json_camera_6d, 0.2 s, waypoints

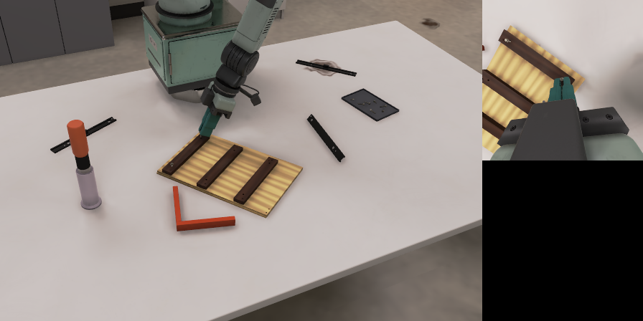R -95 -81 1440, -41 78 48, -27 -61 75, 6. Camera 884, 2 -78 -63
{"arm": {"position": [-0.095, -0.081, 1.440], "rotation": [-0.869, -0.177, -0.461, -0.274, -0.605, 0.748], "gripper": 0.006}}

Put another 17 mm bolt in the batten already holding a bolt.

{"arm": {"position": [-0.095, -0.078, 1.442], "rotation": [-0.870, -0.176, -0.461, -0.274, -0.605, 0.747], "gripper": 0.000}}
